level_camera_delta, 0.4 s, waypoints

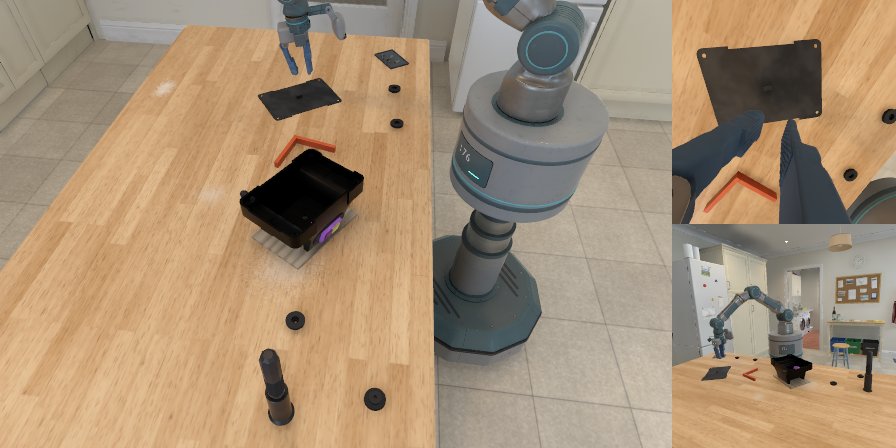R -88 732 1293, 13 99 6, 99 -13 8, 26. Base. Camera 858, 0 74 67, 100 0 0

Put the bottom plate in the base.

R501552499500500501500
